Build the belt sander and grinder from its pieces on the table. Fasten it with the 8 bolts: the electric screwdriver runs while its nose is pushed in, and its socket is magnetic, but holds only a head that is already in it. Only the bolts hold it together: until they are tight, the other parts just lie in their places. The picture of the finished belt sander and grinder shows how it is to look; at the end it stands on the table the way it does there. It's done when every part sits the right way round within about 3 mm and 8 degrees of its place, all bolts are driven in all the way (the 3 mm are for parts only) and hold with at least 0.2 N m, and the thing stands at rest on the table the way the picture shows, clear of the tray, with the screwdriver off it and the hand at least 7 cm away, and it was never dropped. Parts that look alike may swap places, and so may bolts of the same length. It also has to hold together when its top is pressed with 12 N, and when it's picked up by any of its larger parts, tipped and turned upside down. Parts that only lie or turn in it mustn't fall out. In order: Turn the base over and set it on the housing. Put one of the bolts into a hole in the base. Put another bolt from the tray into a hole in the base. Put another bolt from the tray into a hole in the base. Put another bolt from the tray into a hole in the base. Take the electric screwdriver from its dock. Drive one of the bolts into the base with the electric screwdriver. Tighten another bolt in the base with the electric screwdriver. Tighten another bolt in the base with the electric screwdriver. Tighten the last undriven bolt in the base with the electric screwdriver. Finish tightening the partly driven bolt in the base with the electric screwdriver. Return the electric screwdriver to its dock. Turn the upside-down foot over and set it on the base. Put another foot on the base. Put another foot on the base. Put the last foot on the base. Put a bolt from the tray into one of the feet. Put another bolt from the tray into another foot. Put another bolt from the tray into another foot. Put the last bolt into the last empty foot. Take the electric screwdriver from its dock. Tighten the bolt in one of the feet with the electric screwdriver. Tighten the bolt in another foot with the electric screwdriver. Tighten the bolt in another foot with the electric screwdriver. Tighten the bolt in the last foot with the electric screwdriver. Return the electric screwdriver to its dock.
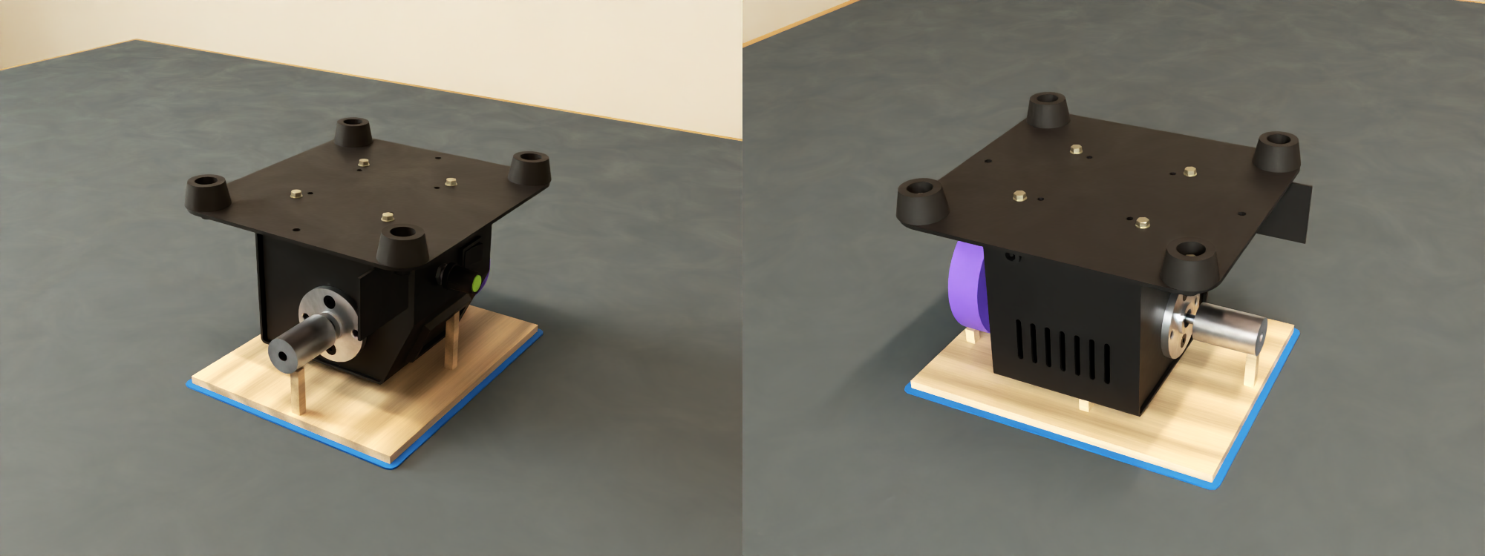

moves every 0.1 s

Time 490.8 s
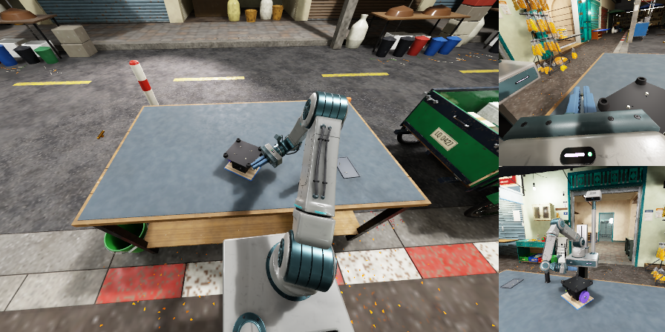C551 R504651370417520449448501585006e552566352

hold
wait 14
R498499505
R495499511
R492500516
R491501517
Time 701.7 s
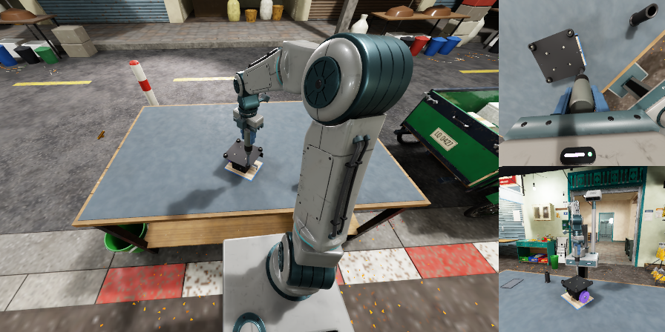C551 R499619380499600501574501433036e533525307

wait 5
R501500500
R503500501
hold
R501500502
R498500502
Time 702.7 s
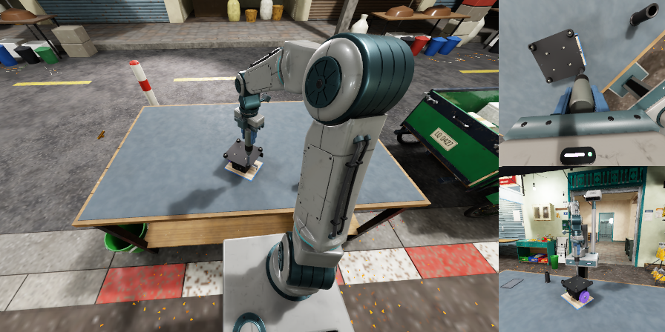C551 R499619381498600500574502433036e534525307

R497500501
R497500500
R497500498
R499500497
R501500497
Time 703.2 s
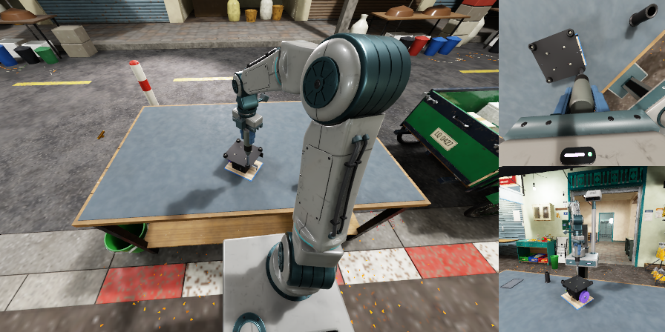C551 R498619380500600501574501433036e533525307

R502500498
R503500499
hold
R501500501
hold
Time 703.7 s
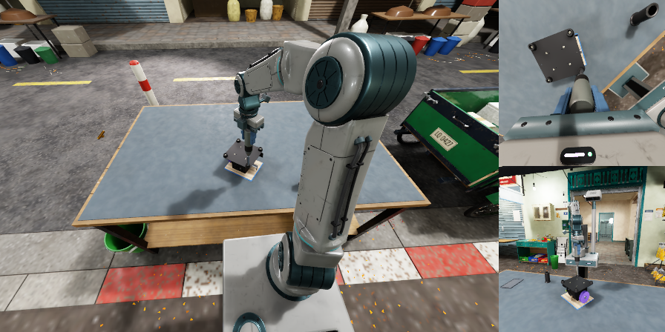C551 R499619380498600501574502433036e533525306

hold
R500500500
hold
hold
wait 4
R500500502
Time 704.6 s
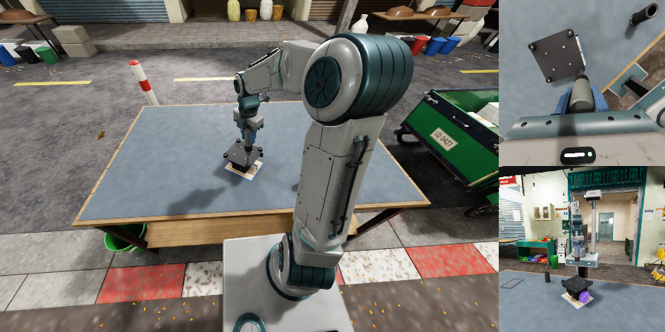C551 R499619380499600501574501433036e533525307

R499500503
R498500502
R497500500
R498500498
R500500497
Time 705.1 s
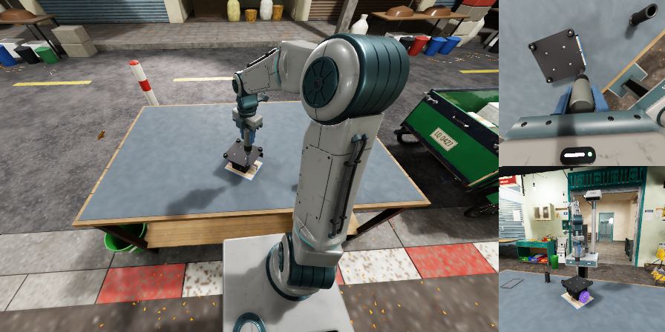C551 R498619380500600501574501433036e533525307

R502500497
R503500498
R504500499
R504500501
R502500503
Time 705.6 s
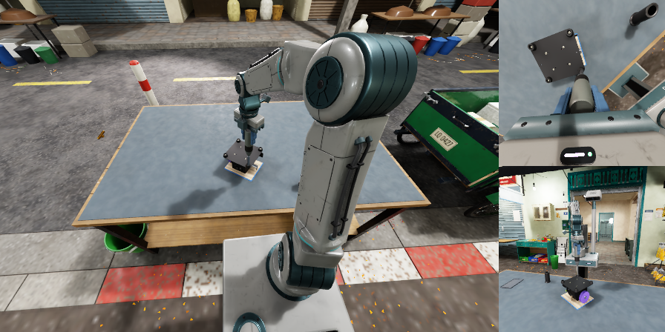C551 R500619380498600501574502433036e534525306

R500500504
R499500502
R498500499
hold
hold
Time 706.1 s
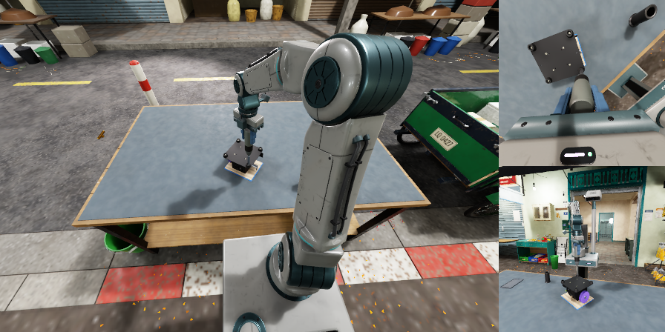C551 R499619380500600501574501433036e533525307

hold
hold
hold
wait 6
R499499500
hold
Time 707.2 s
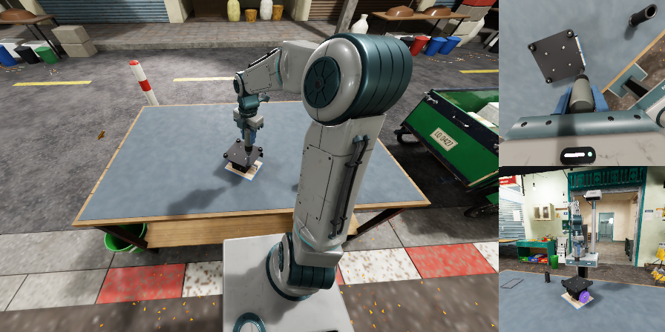C551 R499619380499600501574501433036e533525307

hold
hold
hold
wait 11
R501500500
R502500499
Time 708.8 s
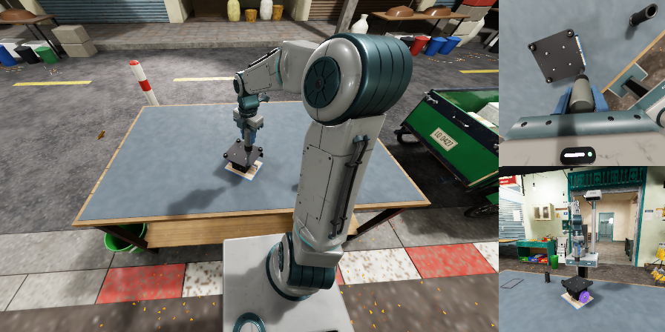C551 R499619380499600501574501433036e533525307

R502500498
R502500500
R501500502
R500500503
R499500503
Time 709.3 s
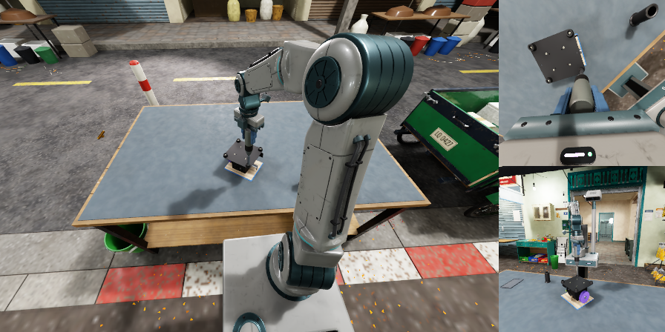C551 R499619381499600500574501433036e534525307

R497500501
R496500500
R497500498
R498500497
R500500496
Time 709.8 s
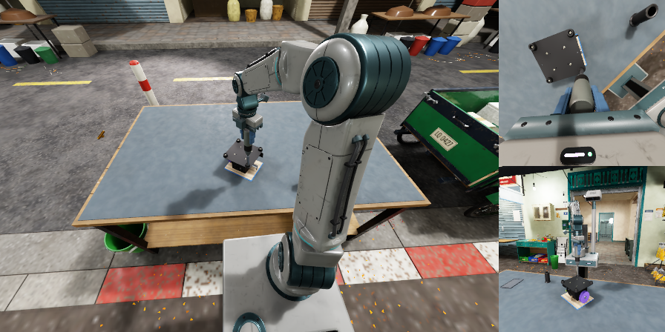C551 R498619380500600501574501433036e533525307

R502500497
R503500500
R502500502
hold
hold
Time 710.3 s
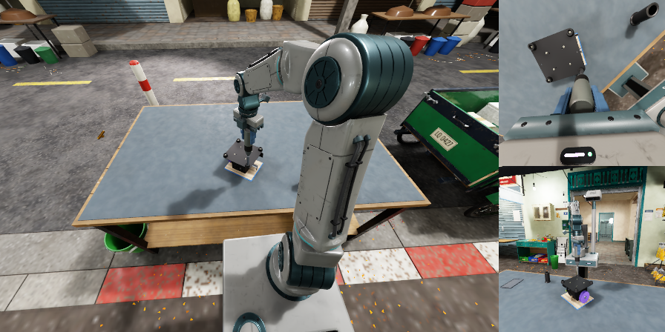C551 R499619380498600500574501433036e533525307

hold
hold
hold
hold
hold
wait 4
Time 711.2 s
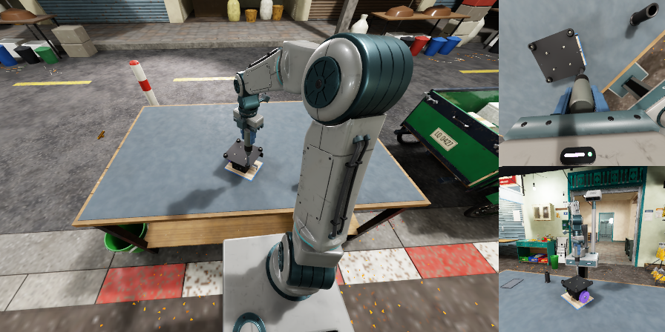C551 R499619380499600501574501433036e533525307

R501499500
hold
hold
hold
hold
R500500500
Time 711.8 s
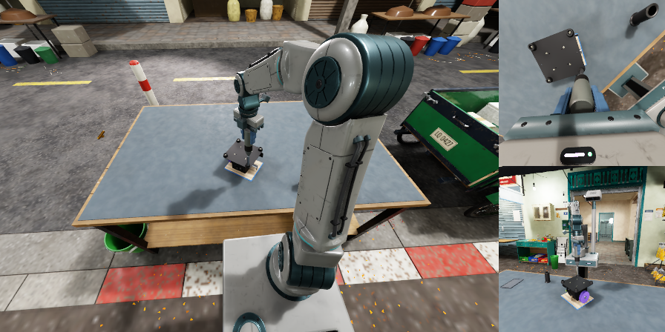C551 R499619380499600501574502433036e533525307

hold
R500499500
hold
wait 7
R500500500
R500502500
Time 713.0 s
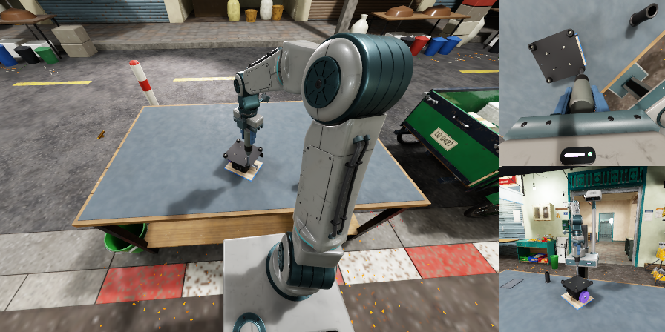C551 R499619380499600501574501433036e533525307

R500503500
hold
hold
R500503500
hold
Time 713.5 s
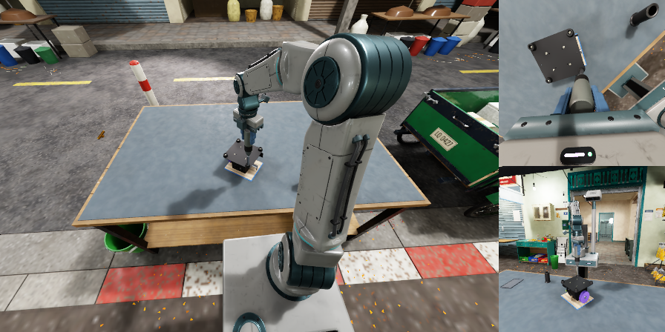C551 R499619381499600501574501433036e533525307

hold
hold
R501503500
hold
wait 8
R500499500
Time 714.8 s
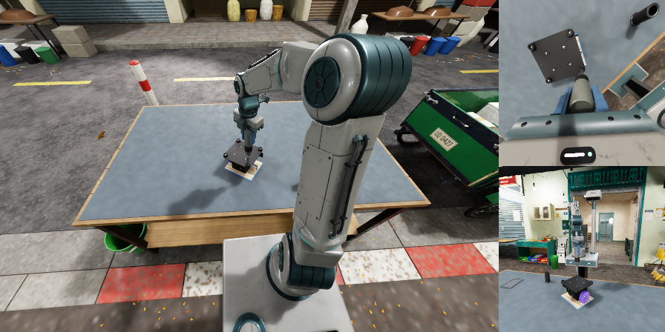C551 R499619381499600501574501433036e533525307

R500494500
R499489499
R497485497
R495488495
R493497494
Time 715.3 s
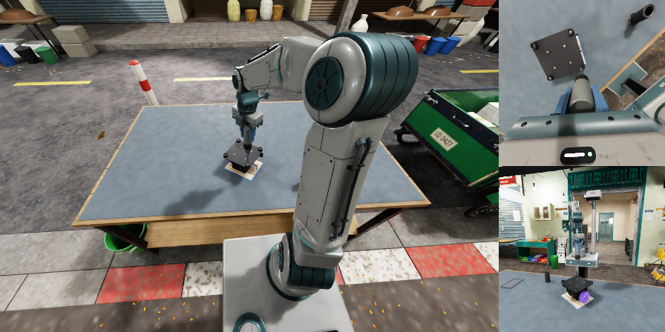C551 R498615379499600501574501433036e533524305

R494504494
R497506497
R499504499
hold
hold
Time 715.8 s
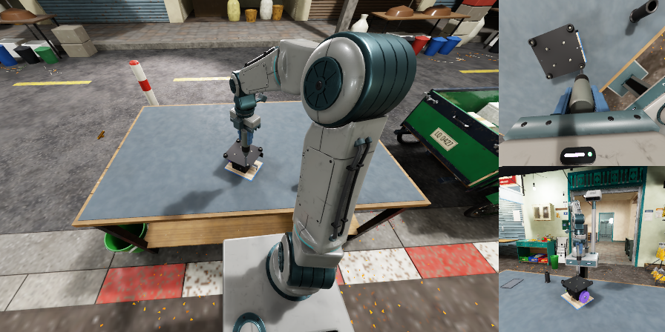C551 R496617378499600501574501433036e533524305

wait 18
R501499501
R502499502
R502499503
R502499503
R502499503
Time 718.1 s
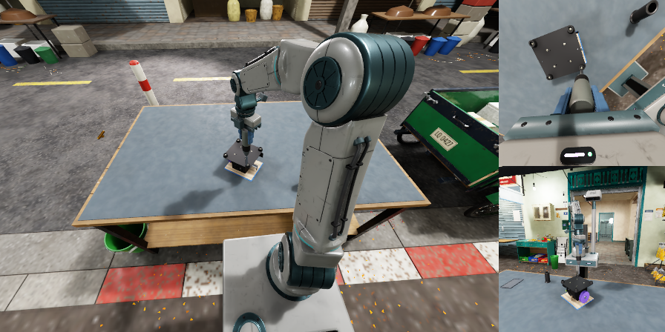C551 R497617379499600501574501433036e533524306

R502499502
R502499502
R502499502
R502499502
R501499502
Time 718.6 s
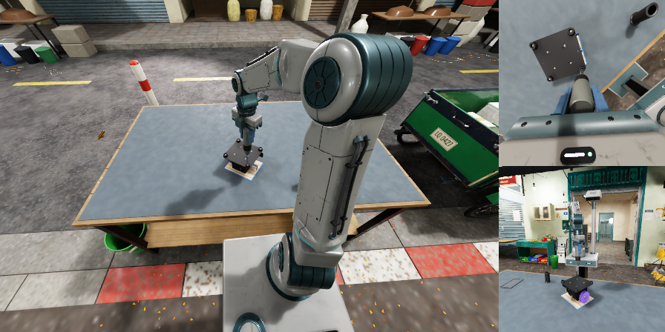C551 R498618380499600501574501433036e533525306

R501500501
hold
R501500500
R500500500
R500501500
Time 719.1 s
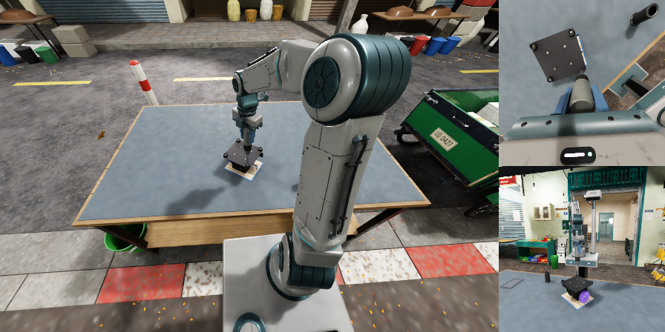C551 R498618381499600501574501433036e533525307

hold
hold
hold
hold
hold
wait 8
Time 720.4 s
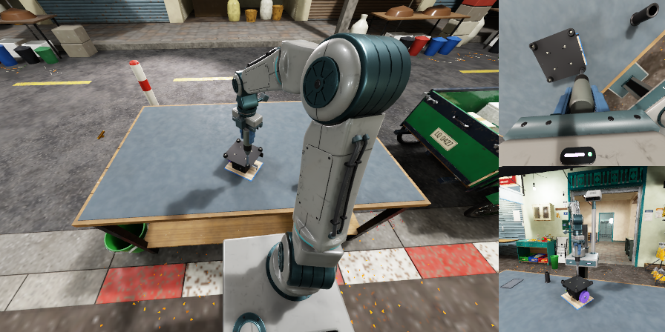C551 R498618381499600501574501433036e533525307

R501500501
R500500501
R499500500
R498500499
R499501498
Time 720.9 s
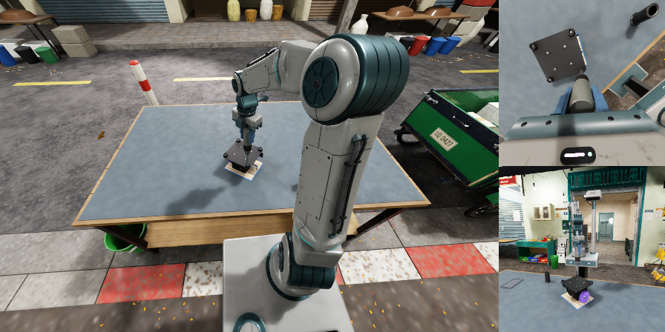C551 R498618381499600501574501433036e533525307

R500500498
R501500498
R502500499
R502501500
R502501501
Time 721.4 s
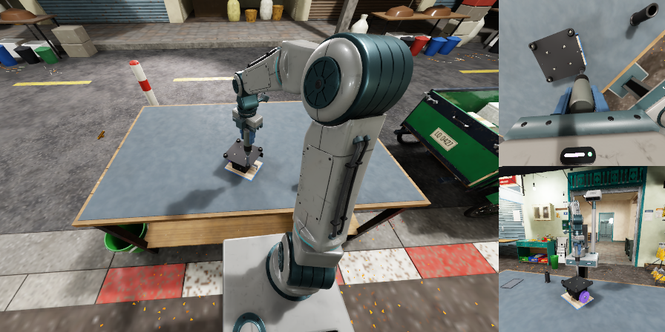C551 R498618380499600501574501433036e533525307

R500500501
R499500501
hold
R499500500
R499500500
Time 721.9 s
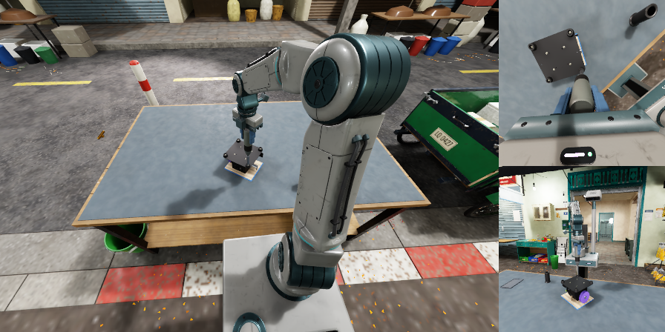C551 R498619380500600501574501433036e533525307

hold
hold
hold
hold
hold
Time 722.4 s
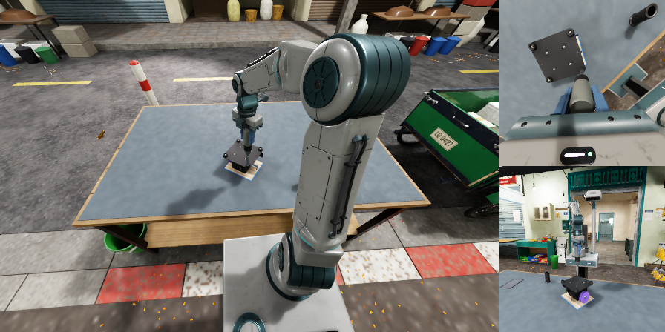C551 R498618380500600501574501433036e533525307

hold
R499500500
R497500500
R496500500
R498501499
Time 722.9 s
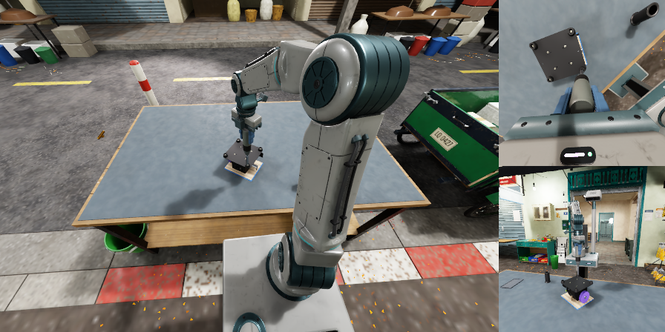C551 R497618380499600501574501433036e533525307

R501501499
R503500499
R503500500
R502500502
R501500503
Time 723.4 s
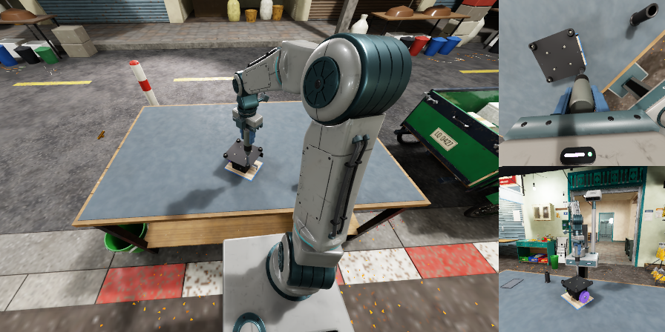C551 R498618381499600501574501433036e533525307

R499500503
R498500502
R497500501
hold
R499500499
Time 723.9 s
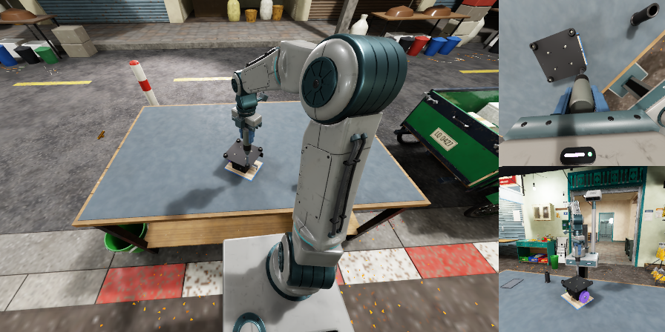C551 R498618381499600500574501433036e533525308

R501500498
hold
hold
hold
hold
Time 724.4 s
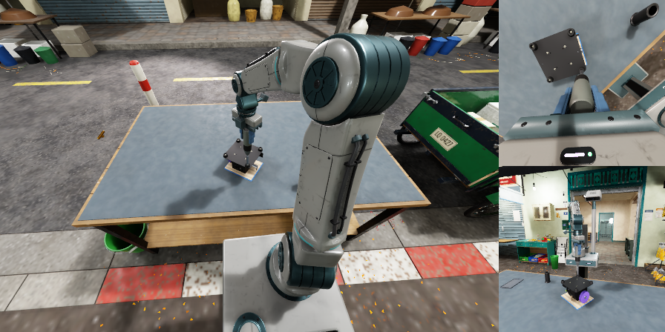C551 R498618381499600501574501433036e533525307

hold
hold
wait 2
R500500500
R502500498
R503501498
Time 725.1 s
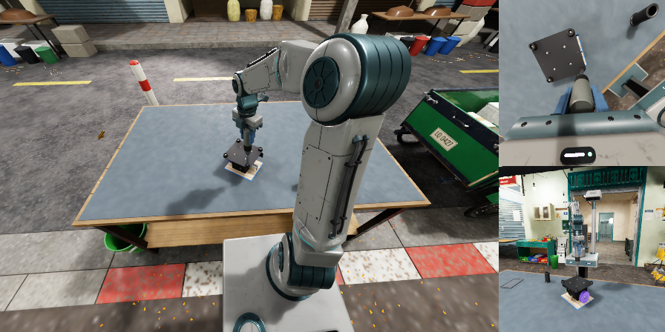C551 R498619380499600501574501433036e533525307

R502500500
R501499503
R499499504
R498500503
R497501501
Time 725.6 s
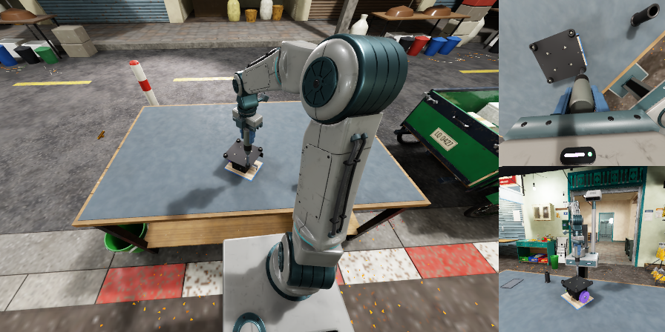C551 R498619381499600500574501433036e533525308

R497500499
R497500497
R498500496
R500501496
R502500498
